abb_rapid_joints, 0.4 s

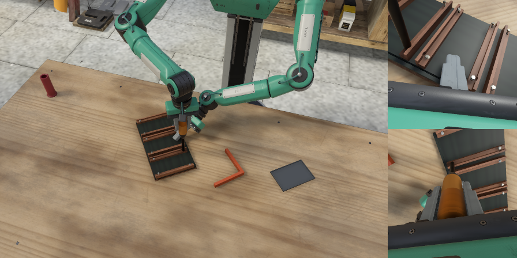R joints 68 19 -76 75 -112 91 23, 668 -81 184, 0 0 -100, 51 -86 0, 33. L joints 50 10 -98 77 -14 -41 -94, 615 -129 30, 73 -46 -51, -54 -84 0, 0. Torso joints 735. Base. Camera 1411 192 1122, -61 -19 -77, -30 95 0
T_ROB_R: MoveAbsJ [68.3,19.5,-76.2,75.1,-111.5,90.5,22.7], vmax, fine, tool0;
T_ROB_R: g_MoveTo 32.9;
T_ROB_L: MoveAbsJ [49.8,9.7,-97.7,77.3,-14.0,-41.4,-93.7], vmax, fine, tool0;
T_ROB_L: g_MoveTo 0.0;
Set_torso [735.1];
Set_base [0.0,0.0,0.0];

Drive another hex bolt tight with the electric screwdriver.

T_ROB_R: MoveAbsJ [67.9,19.4,-76.3,74.6,-111.7,89.8,22.4], vmax, fine, tool0;
T_ROB_R: g_MoveTo 23.0;
T_ROB_L: MoveAbsJ [49.8,9.4,-98.3,76.2,-12.5,-41.0,-94.2], vmax, fine, tool0;
T_ROB_L: g_MoveTo 3.1;
Set_torso [734.1];
